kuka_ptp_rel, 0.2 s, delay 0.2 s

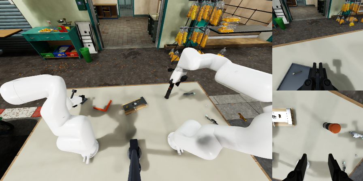R joints 34 -32 -29 132 -16 77 -10, 399 -350 289, 0 0 -100, 37 -93 0, 52. L joints 5 21 -41 142 114 59 -149, 509 501 61, 81 -27 -52, -31 -95 2, 6. Camera -83 -6 805, 65 -5 -76, -8 -100 0

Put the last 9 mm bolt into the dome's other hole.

L: PTP_REL {A1 2.02, A2 -3.57, A3 0.08, A4 -1.06, A5 -14.51, A6 0.35, A7 8.00}
L: GRIP(3.7)
